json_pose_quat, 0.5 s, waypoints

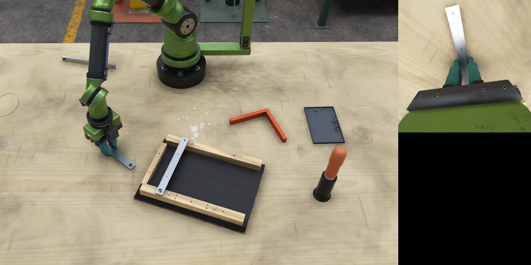R 346 -207 12, 0 0 -100, -77 64 0, 20. Camera 1101 52 983, -64 1 -77, 1 100 0
{"arm": {"position": [0.346, -0.207, 0.012], "rotation": [0.002, 0.422, -0.907, -0.002], "gripper": 0.020}}

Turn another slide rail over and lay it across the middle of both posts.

{"arm": {"position": [0.348, -0.202, 0.048], "rotation": [0.001, 0.407, -0.913, -0.002], "gripper": 0.000}}
